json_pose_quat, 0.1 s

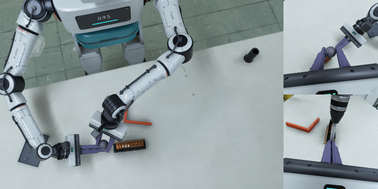R 586 -125 55, 9 85 -52, 99 -10 0, 3. L 593 -109 206, 34 -32 -89, -63 -78 4, 35. Base. Camera 727 7 1278, -27 7 -96, 22 97 1
{"right": {"position": [0.586, -0.125, 0.055], "rotation": [0.329, -0.647, -0.582, -0.365], "gripper": 0.003}, "left": {"position": [0.593, -0.109, 0.206], "rotation": [0.096, 0.916, -0.321, 0.219], "gripper": 0.035}, "base": [0.000, 0.000, 0.000]}

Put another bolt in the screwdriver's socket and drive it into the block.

{"right": {"position": [0.585, -0.125, 0.056], "rotation": [0.332, -0.646, -0.582, -0.367], "gripper": 0.000}, "left": {"position": [0.593, -0.109, 0.207], "rotation": [0.097, 0.916, -0.321, 0.220], "gripper": 0.026}}
